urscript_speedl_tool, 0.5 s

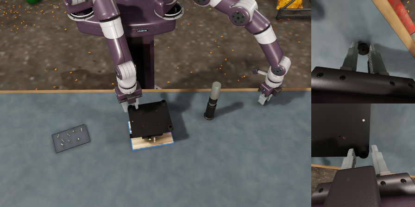R -110 975 703, 0 100 0, -94 0 -35, 36. L 496 1076 814, 0 100 1, 81 -1 58, 25. Base. Camera 1101, 0 81 59, 100 1 0

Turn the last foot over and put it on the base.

speedl(in_tool([0.001, -0.001, 0.000, 0.00, 0.00, 0.00]), a=5) # right
rq_move(156) # right
speedl(in_tool([-0.077, -0.027, -0.181, -0.21, -0.53, 0.10]), a=5) # left
rq_move(195) # left
set_base([0.000, 0.000, 0.000])
